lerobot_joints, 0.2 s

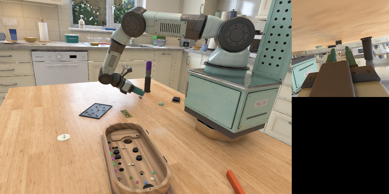R joints 41 81 -18 73 -21 77 -30, 144 -437 40, -87 13 -47, -14 -99 0, 32. Camera 606 414 370, -47 -81 -35, -87 48 7
{"j1.pos": 41.1, "j2.pos": 80.8, "j3.pos": -18.1, "j4.pos": 73.0, "j5.pos": -21.2, "j6.pos": 77.4, "j7.pos": -29.8, "grip.pos": 34}

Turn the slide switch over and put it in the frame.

{"j1.pos": 41.1, "j2.pos": 81.9, "j3.pos": -17.9, "j4.pos": 72.7, "j5.pos": -21.6, "j6.pos": 76.1, "j7.pos": -30.0, "grip.pos": 34}
